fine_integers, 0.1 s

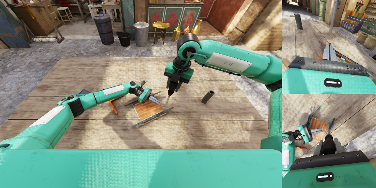R 468 -164 268, -2 1 -100, -50 -87 0, 37. L 494 -113 85, -50 -85 -19, -86 51 0, 2. Base. Head 0 52. Camera 131 -1 648, 61 0 -79, 0 -100 0
46823,-16410,26847,-30313,8124,319,3722,49374,-11258,8495,9033,-15813,7531,184,0,0,0,0,9083

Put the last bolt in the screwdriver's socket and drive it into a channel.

46806,-16400,26920,-30325,8133,322,2786,47971,-14049,8608,9132,-15731,7500,31,-1,20,0,16,9084
